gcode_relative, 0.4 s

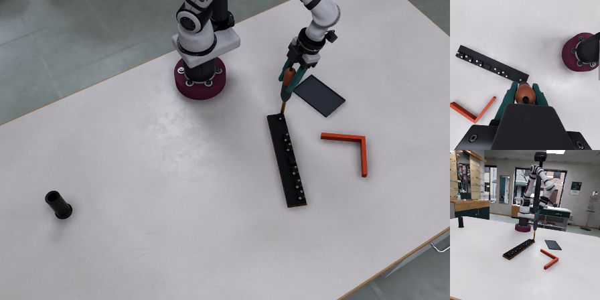R 276 135 192, -8 -30 -95, -100 6 6, 32. Camera 888 -409 1184, -44 25 -86, 50 86 -1

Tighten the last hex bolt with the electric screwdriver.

G91 G1 X28.9 Y-12.4 Z-3.5 A3.8 B9.2 C0.4 S0.2
